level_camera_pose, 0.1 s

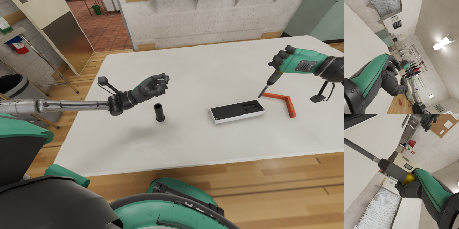R 403 266 457, -1 15 99, -100 2 -2, 0, tips 35 63 103, 20 36 70, 6 36 69, -9 32 63, -22 32 59. L -34 257 307, 86 -31 -41, -42 2 -91, 15, tips 17 -25 106, 17 -68 108, 6 -43 74, -10 -41 66, -21 -40 59. Base. Head 20 46. Camera 493, -4 81 58, 100 5 0
R601567364499515599400502498000t500500500i500500500m500500500r500500500l500500500 L491564327586469459458502409015t500500500i500500500m500500500r500500500l500500500 B500500500 E500500

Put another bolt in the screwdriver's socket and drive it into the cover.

Rt498504498i502508485m500510488r499511491l500507491 L491564327586469459458502409016
